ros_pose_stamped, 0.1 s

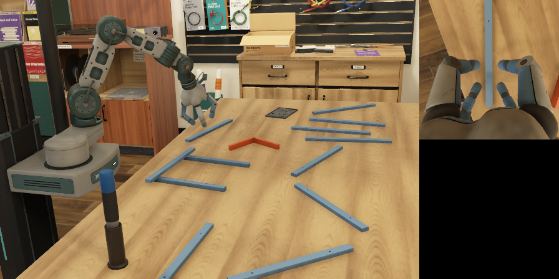R 363 496 832, 12 38 -92, 47 -84 -29, 58, tips 0 -38 158, 38 0 157, 0 39 158, -39 0 157. Base. Camera 1007 -1332 1400, -30 90 -32, 95 30 -5
pose: {position: {x: 0.3633, y: 0.4956, z: 0.8317}, orientation: {x: -0.952, y: -0.226, z: -0.106, w: 0.175}}
gripper: {position: 0.0578}
thumb: {thumb_x: 0.0000, thumb_y: -0.0382, thumb_z: 0.1578}
index: {index_x: 0.0382, index_y: 0.0000, index_z: 0.1573}
middle: {middle_x: 0.0000, middle_y: 0.0386, middle_z: 0.1576}
ring: {ring_x: -0.0386, ring_y: 0.0000, ring_z: 0.1574}
base: {forward: 0.0000, left: 0.0000, turn_left: 0.000}

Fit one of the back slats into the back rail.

pose: {position: {x: 0.3747, y: 0.5273, z: 0.8299}, orientation: {x: -0.964, y: -0.229, z: -0.070, w: 0.115}}
gripper: {position: 0.0581}
thumb: {thumb_x: 0.0000, thumb_y: -0.0384, thumb_z: 0.1578}
index: {index_x: 0.0380, index_y: 0.0000, index_z: 0.1573}
middle: {middle_x: 0.0000, middle_y: 0.0380, middle_z: 0.1575}
ring: {ring_x: -0.0390, ring_y: 0.0000, ring_z: 0.1574}
